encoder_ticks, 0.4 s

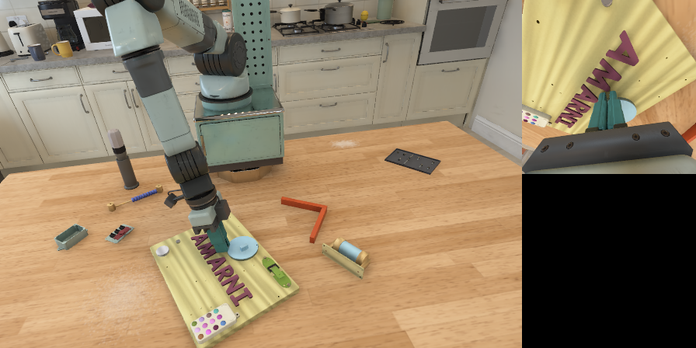R joints 29 54 16 123 -31 1 -63, 391 -85 34, 13 19 -97, -96 28 -7, 6. Camera 945 -31 575, -84 8 -54, 13 99 -7
2382,2668,2235,3446,1695,2057,1328,6

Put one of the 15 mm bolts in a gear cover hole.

2382,2668,2235,3446,1696,2056,1328,21
